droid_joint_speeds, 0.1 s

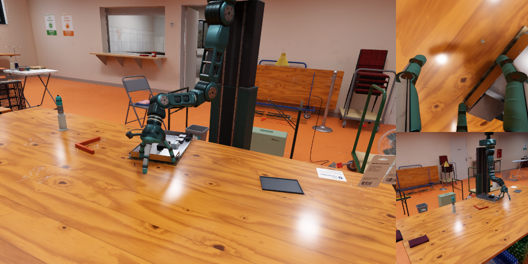R joints 9 4 89 25 -60 139, 466 -21 34, 1 0 -100, -90 -43 -1, 148, tips 0 -84 153, 71 41 153, -71 41 153. Torso joints 750. Base. Camera 1091 663 494, -76 -56 -34, -61 79 5

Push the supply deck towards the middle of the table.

[0.02, -0.04, 0.02, 0.01, 0.00, -0.02, 0.00, 0.000, 0.000, 0.000, 0.000, 0.000, 0.000, 0.000, 0.000, 0.000, 0.000, 0.000, 0.000, 0.00]
